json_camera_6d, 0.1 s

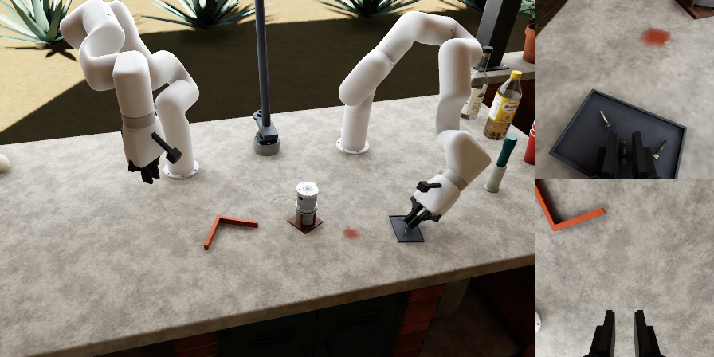R -300 -16 1108, -1 79 61, -50 53 -69, 17. L 445 123 1326, -69 71 13, -43 -55 72, 12. Camera 930, 0 -80 -61
{"right": {"position": [-0.300, -0.016, 1.108], "rotation": [0.868, 0.306, -0.392, -0.497, 0.525, -0.691], "gripper": 0.017}, "left": {"position": [0.445, 0.123, 1.326], "rotation": [-0.577, -0.442, -0.687, -0.432, -0.548, 0.716], "gripper": 0.012}}

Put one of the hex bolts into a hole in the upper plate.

{"right": {"position": [-0.300, -0.016, 1.108], "rotation": [0.868, 0.306, -0.392, -0.497, 0.525, -0.691], "gripper": 0.017}, "left": {"position": [0.445, 0.123, 1.326], "rotation": [-0.578, -0.442, -0.686, -0.432, -0.547, 0.717], "gripper": 0.006}}
